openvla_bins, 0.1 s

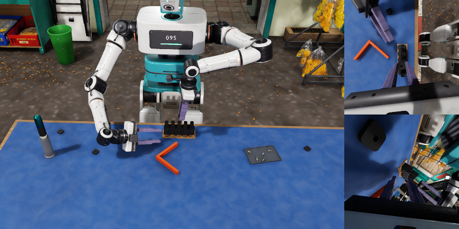R -67 100 1504, 86 1 52, 10 -99 -13, 41. L 45 3 1497, -14 76 63, -10 -65 76, 27. Base. Camera 1082, 1 -77 -64

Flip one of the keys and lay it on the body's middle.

128 128 128 128 128 128 81 129 131 132 128 140 127 0 128 128 128
